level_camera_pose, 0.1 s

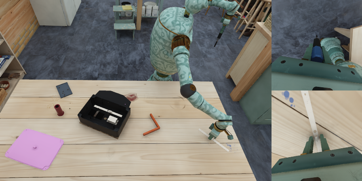R 572 1067 514, -1 100 -2, -69 -2 -72, 24. L 816 763 1397, 0 100 0, -47 0 -89, 27. Base. Camera 1083, 3 76 65, 100 -4 0
R643767379499600498431498428024 L704691599500600500453500411027 B500500500

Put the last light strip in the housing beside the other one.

R643767378499600498431497428000 L704691599500600500454500411000
